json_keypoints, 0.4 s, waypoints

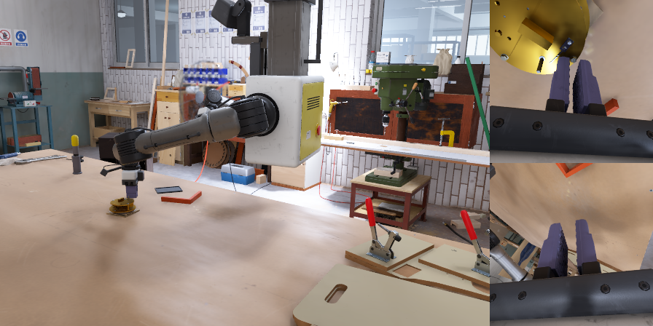R 489 -324 266, -7 60 -80, -34 -77 -54, 14. L 601 63 63, -1 0 -100, 45 -89 0, 9. Base. Camera -440 1363 557, 39 -90 -22, -92 -40 1
{"right": {"points": [498.0, -395.2, 361.6, 495.0, -310.9, 274.6, 483.5, -336.6, 256.5]}, "left": {"points": [601.9, 62.6, 182.9, 607.8, 50.0, 62.8, 594.7, 75.7, 63.0]}, "base": [0.0, 0.0, 0.000]}

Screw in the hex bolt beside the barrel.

{"right": {"points": [498.0, -395.0, 361.6, 495.0, -310.7, 274.7, 483.5, -336.5, 256.6]}, "left": {"points": [610.8, 56.0, 183.0, 624.7, 52.1, 63.0, 596.2, 59.2, 63.1]}}
